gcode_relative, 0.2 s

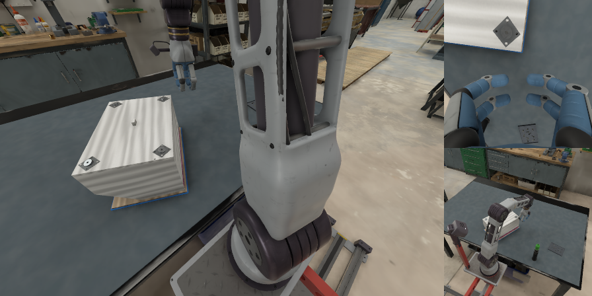R 815 -115 178, -1 7 -100, 95 -30 -2, 26, tips 18 -21 131, 18 21 130, -18 21 131, -18 -21 131. Base. Camera 311 138 426, 53 -45 -72, -65 -76 0

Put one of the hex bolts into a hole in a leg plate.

G91 G1 X-7.0 Y-32.8 Z-1.5 A-0.5 B0.4 C-14.8 S28.7
M100 (index) 0.0 1.2 0.1
M100 (middle) 0.0 1.0 0.0
M100 (ring) 0.0 -1.1 0.0
